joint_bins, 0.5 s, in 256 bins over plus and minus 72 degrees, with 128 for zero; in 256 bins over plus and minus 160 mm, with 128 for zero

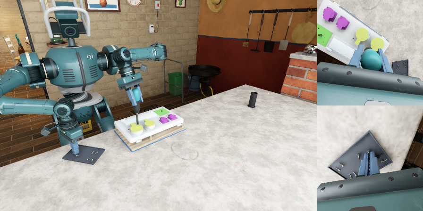R joints 84 40 -96 105 -97 82 141, 438 -149 15, 1 0 -100, -96 -27 -1, 2. L joints 103 35 -89 105 -98 95 -90, 494 138 194, 33 12 -94, 36 -93 1, 34. Torso joints 282. Base. Camera 1163 -209 530, -74 51 -43, 57 82 -1

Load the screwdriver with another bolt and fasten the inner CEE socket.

128 128 128 128 128 128 127 0 128 128 128 128 128 128 128 1 128 128 128 128
